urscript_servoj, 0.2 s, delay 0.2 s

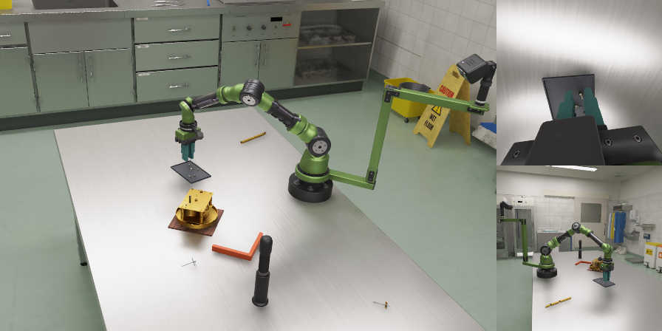R joints 62 50 -37 81 13 71 -12, 47 -504 45, 0 0 -100, -92 39 0, 19. Camera 1715 333 1079, -82 -28 -50, -36 93 7
servoj([1.0736, 0.8757, -0.6509, 1.4086, 0.2308, 1.2365, -0.2117])
rq_move(205)

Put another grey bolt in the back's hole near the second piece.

sync()
